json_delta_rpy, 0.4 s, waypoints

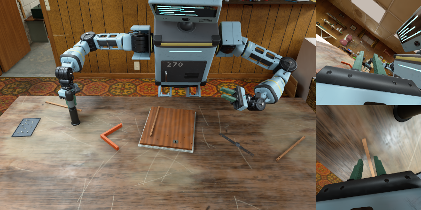R 259 -646 786, 0 1 -100, 93 -36 0, 32. L 437 165 984, 19 -88 44, -91 1 41, 28. Base. Camera 1426 -128 1587, -83 -1 -56, -2 100 0

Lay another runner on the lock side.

{"right": {"position": {"x": -0.1, "y": -0.9, "z": -11.6}, "rotation": {"roll": 0.0, "pitch": -0.1, "yaw": 0.5}}, "left": {"position": {"x": 0.0, "y": 0.0, "z": 0.1}}}
